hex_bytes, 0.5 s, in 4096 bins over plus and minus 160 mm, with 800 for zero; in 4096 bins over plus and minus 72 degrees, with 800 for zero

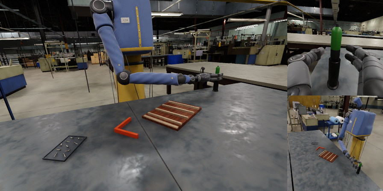R 606 234 1149, 95 -2 32, 32 0 -95, 64, tips 0 -44 176, 15 42 178, -15 43 178. Base. Camera 374, -2 31 95, 100 6 0

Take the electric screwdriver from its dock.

800800800800800800B648008487FD8007B18018007BB801800800800
